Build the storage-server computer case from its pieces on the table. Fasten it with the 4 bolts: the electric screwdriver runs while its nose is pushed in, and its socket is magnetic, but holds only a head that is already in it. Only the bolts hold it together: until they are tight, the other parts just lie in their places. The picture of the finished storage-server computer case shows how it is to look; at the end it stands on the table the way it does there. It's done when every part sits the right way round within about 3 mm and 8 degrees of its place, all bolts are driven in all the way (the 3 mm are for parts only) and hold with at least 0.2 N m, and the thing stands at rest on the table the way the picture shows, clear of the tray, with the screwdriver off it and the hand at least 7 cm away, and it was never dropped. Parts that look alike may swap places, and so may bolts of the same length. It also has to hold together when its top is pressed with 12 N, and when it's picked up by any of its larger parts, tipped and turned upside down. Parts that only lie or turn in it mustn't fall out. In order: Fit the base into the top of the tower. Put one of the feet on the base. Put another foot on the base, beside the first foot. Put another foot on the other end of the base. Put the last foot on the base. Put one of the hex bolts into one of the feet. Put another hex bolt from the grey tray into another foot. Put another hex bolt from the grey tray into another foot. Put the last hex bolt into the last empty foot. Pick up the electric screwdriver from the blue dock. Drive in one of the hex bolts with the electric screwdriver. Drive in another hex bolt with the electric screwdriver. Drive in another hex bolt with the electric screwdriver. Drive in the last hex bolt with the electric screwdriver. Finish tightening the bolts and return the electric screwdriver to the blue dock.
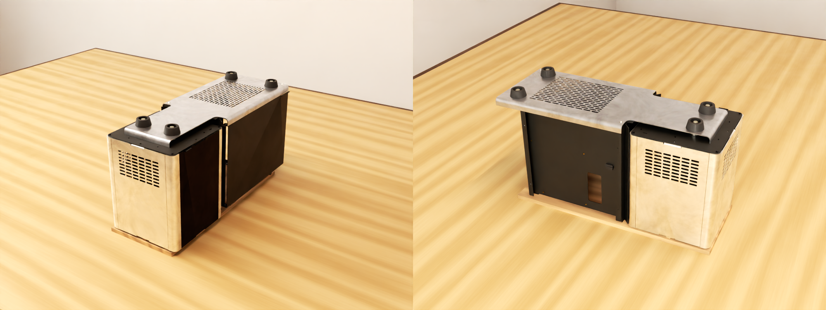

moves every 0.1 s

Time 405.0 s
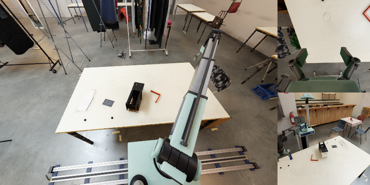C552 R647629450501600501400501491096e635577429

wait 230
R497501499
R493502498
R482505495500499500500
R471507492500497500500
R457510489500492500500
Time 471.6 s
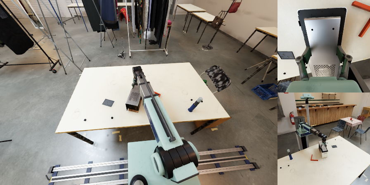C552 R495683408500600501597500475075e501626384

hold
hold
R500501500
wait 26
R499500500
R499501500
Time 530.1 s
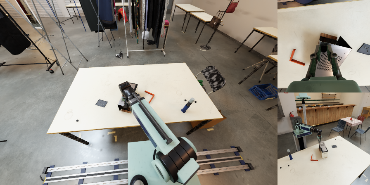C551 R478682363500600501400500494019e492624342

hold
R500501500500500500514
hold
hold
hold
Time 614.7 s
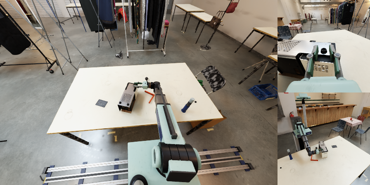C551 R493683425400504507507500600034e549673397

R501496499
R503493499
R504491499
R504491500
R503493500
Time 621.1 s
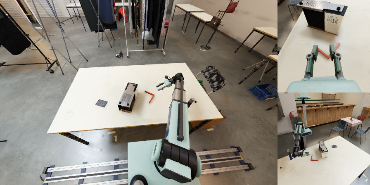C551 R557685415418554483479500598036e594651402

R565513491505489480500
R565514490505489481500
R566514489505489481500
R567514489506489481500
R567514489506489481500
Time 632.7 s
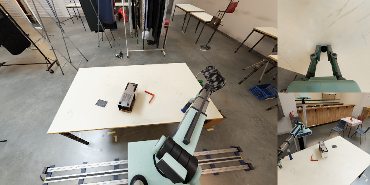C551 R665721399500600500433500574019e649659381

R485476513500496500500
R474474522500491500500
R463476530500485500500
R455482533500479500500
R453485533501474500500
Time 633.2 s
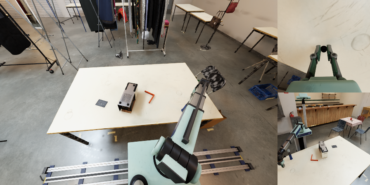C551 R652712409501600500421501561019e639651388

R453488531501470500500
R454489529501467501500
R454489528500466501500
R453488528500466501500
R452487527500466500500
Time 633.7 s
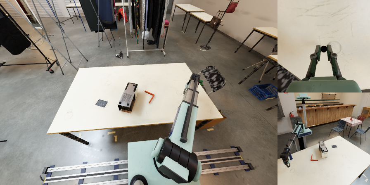C551 R633707420500600500402500521019e623647398

R451487527500466500500
R451487525500466500500
R451487524500466501500
R450488521500466501500
R450488520501466501500
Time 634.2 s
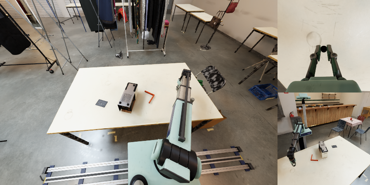C551 R614702429500600500403500474019e606643406

R449488518501466501500
R449488518501465501500
R448488517500465500500
R447488517500466500500
R448488515500466500500
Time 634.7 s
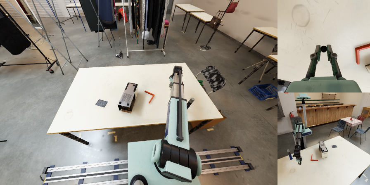C551 R595698435500600500423500436019e589638412

R449488513500466501500
R449488510500466501500
R448488509500466501500
R447489508500466500500
R447489507500465500500
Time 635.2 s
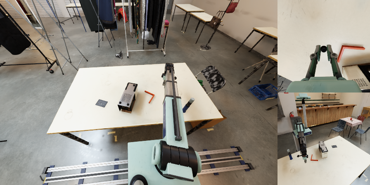C551 R573693440500600500465500406019e571634415

R447489506500465501500
R446488505500466501500
R446487504500466501500
R446486504500466501500
R447487503500466501500
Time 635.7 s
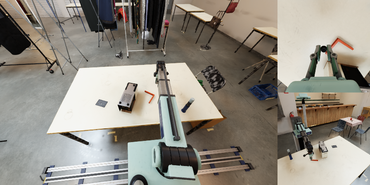C551 R554688441500600500507500400019e552630417

R448487502500466501500
R447488500500466500500
R447487499500466500500
R446488497500466500500
R446488496500465501500
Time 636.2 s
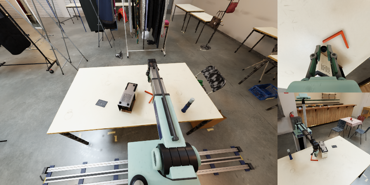C551 R531683441500600499555499417019e534626417

R447488495500465501500
R447488494500466501500
R447488492500466501500
R447488490500466501500
R447488488500466501500
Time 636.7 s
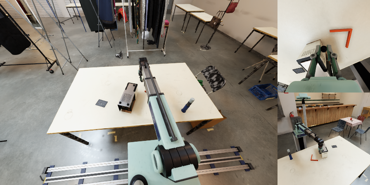C551 R510678437500600499587500451019e516622414

R446487487500467500500
R444488486500469500500
R443488485500472500500
R444491483500477501500
R447494483500483501500
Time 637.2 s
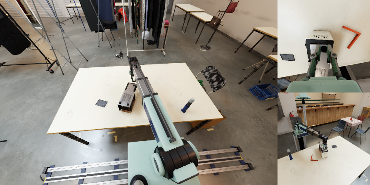C551 R488674432500600500599499488019e497618409

R459503485500489501500
R471510489
R484513494
R493510497
hold
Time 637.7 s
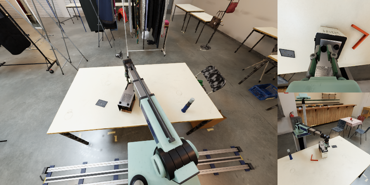C551 R479676428500600500600500495019e488620405

hold
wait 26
R500501500
R500503500
R500507500
R500510500
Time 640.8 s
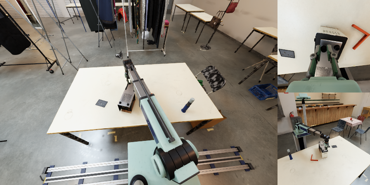C551 R479678428500600500600500495019e488621405

R500511501
R500511501
R500508501
R500506500
hold
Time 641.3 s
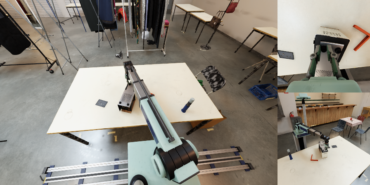C551 R479682428500600500600500495019e488624406

R500502500500500500515
hold
hold
hold
hold
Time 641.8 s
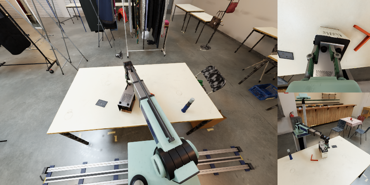C551 R479682428500600500600500495034e488625406

hold
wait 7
R500498499
R500497499
R500493497
R499491496
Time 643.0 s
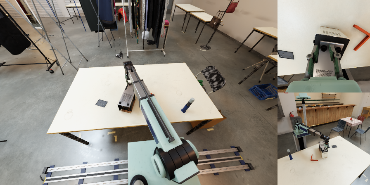C551 R479681428500600500600500495034e488624405

R499491496
R500493497
R500495498
hold
hold
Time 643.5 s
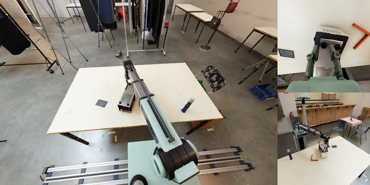C551 R478679427500600500600500495034e487622404

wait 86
R500497500
R498491499500500500508
R494480498500499500500
R485474495501498499500
R471475491502495499500
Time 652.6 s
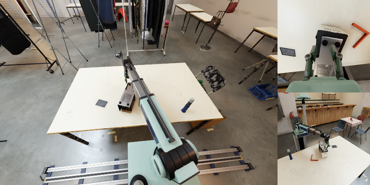C551 R477674426500600500600500496042e486618403

R459484487503493499500
R449499483503492500500
R445511481503492500500
R443518480503492500500
R443522481503492500500
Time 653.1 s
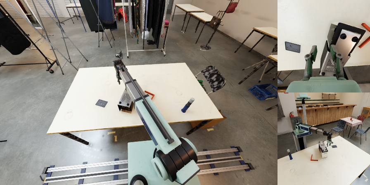C551 R458673420501600504600499506042e469617396

R443524481503493500500
R443524481503493501500
R443524481503493501500
R444524482503493501500
R444524482503493500500
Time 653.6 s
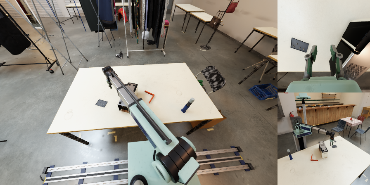C551 R438681413500600508599499515042e450625388

R444525483503493500500
R443524483503492501500
R443524482503492501500
R445525481503492501500
R447527481503493501500
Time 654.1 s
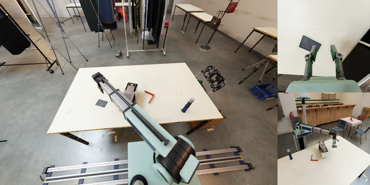C551 R413692405499599512597498526042e431634380

R450532482504493501500
R456537483503493501500
R464542486503494501500
R474542490
R484538494
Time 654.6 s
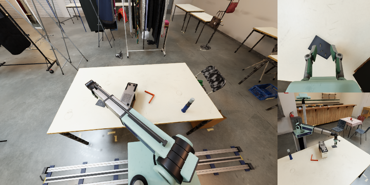C551 R398705399497599516594498534042e417647373

R490530497
R495519499
R498511500
hold
hold
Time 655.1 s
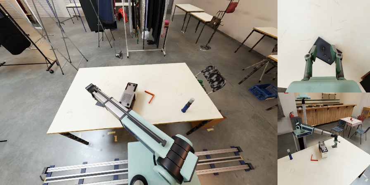C551 R394715398496599516594498534042e415654373

hold
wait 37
R500501500500500500468
R500502500500501500500
R500504500500503500500
R500508501500507499500
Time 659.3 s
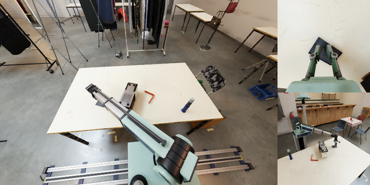C551 R394715398496599516594498534008e415654373

R501511501500510499500
R501513501500512499500
R501512500500511499500
R500509500500508499500
R500506499500505499500
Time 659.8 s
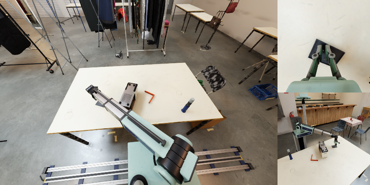C551 R394719398499599517598497521010e413658373

hold
hold
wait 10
R499500500
hold
hold
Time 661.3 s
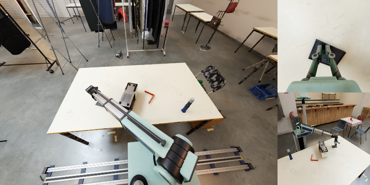C551 R394720398501599517598496518010e412659373

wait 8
R500501500
R500503500
R500505500
R500505500
hold
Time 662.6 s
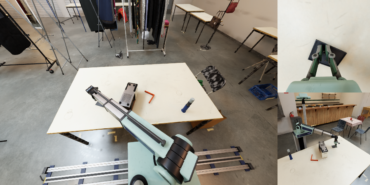C551 R394721398501599517598496518010e412660373

hold
R500500500
hold
hold
hold
hold
hold
hold
hold
R500500500500500500490
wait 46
R500499500
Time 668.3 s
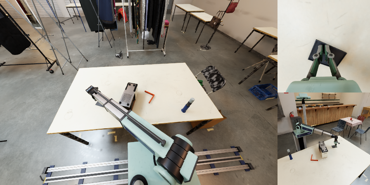C551 R394721398501599517598496518006e412660373

R500497500
R503490499501500500500
R508480497502501500500
R516471494506504501500
R527466490513507502500
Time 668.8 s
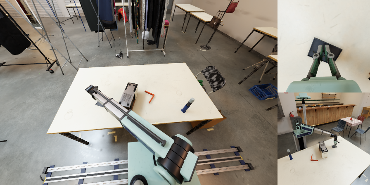C551 R397715397500598520599496516006e414656371

R535466486519510503500
R539467484524513503500
R540469482526514503500
R540470483528515502500
R542470482528515501500
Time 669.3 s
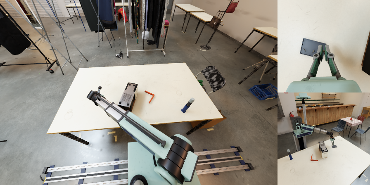C551 R413702391503586550600498497006e429649350

R542469481529515500500
R543469480529515498500
R542468480529516497500
R542468480529516495500
R543468479529516494500
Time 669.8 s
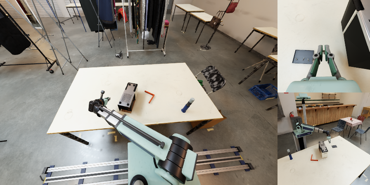C551 R430690383519561577597501476006e439650328

R542467478529516493500
R541467477529517492500
R540467477528517491500
R540468476528517489500
R539469476526517488500
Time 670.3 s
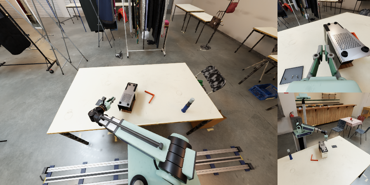C551 R446677375542525587590503456006e443655315

R538472476524516488500
R534480478520513489500
R528493482514509492500
R520503488508506495500
R512507493
